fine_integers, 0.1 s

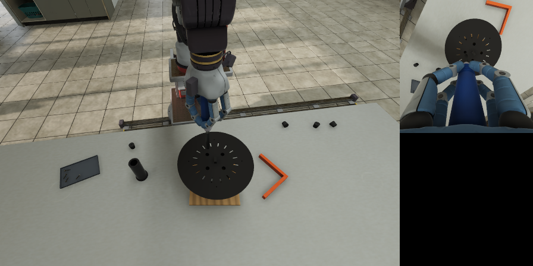R 926 -8 335, 4 1 -100, 75 66 3, 8, tips 19 -11 145, 18 12 145, -18 6 145, -18 -5 146. Base. Camera 1235 -56 672, -62 6 -78, 13 99 -3
92581,-774,33516,12748,28386,305,752,1857,-1111,14509,1842,1241,14507,-1842,562,14513,-1842,-541,14579,0,0,0

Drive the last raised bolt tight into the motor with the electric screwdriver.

94659,196,35515,11900,28824,221,0,1669,649,13558,2442,-1371,13090,-1242,-1334,13515,-1242,1660,13280,-4,0,0
